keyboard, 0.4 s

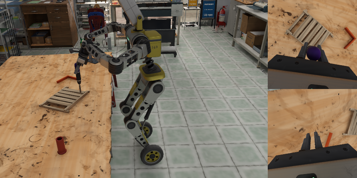R -395 793 2036, 8 90 -43, -1 -43 -90, 14. L -413 686 1565, -47 88 -4, -9 -1 100, 32. Base. Camera 1664, -1 47 88, 100 2 0

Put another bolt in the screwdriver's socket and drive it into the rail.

R> a2 f14 w74 i9 e28 l10 L> x31
